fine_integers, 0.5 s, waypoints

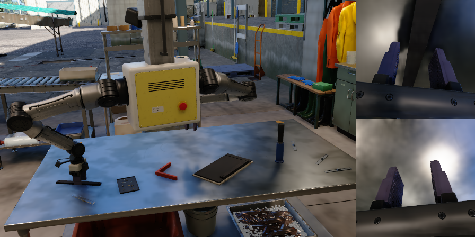R 370 -271 149, 0 0 -100, 66 76 0, 42. L 215 400 24, -1 0 -100, 87 -49 -1, 44. Base. Camera -1400 383 819, 91 -29 -31, -32 -94 -5
36965,-27064,14908,10978,29412,29,4224,21530,40012,2428,-27115,-15762,127,4433,0,0,0

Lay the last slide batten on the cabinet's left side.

36963,-27044,14900,10939,29439,22,4224,21518,40006,1572,-27121,-15757,120,433,4,22,-1
